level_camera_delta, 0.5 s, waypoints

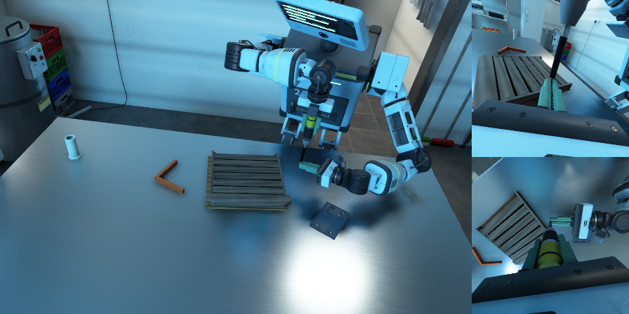R 303 662 1001, 0 100 0, 93 0 -36, 32. L 311 822 997, -83 15 54, 54 0 84, 2. Base. Camera 937, 5 63 78, 100 -7 0

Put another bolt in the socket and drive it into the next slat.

R502502499500500500482 L500500500500500500501 B500500500
